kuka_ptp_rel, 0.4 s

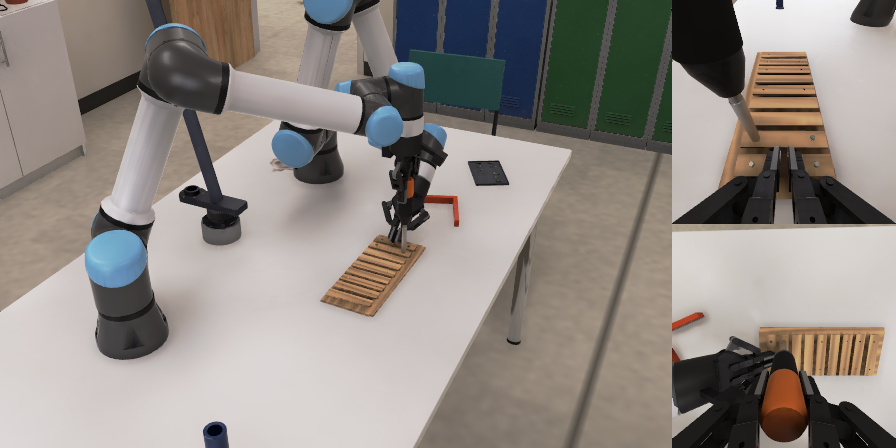R joints 41 24 84 108 91 42, 464 104 192, 2 0 -100, -2 -100 0, 33. L joints -7 15 142 148 41 77, 430 146 40, -2 -77 -64, -100 2 0, 8. Camera 1014 -1300 1013, -40 76 -52, 89 45 -2

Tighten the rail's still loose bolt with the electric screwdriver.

R: PTP_REL {A1 0.11, A2 -0.77, A3 -0.95, A4 -1.71, A5 0.01, A6 0.11}
R: GRIP(14.7)
L: GRIP(9.0)
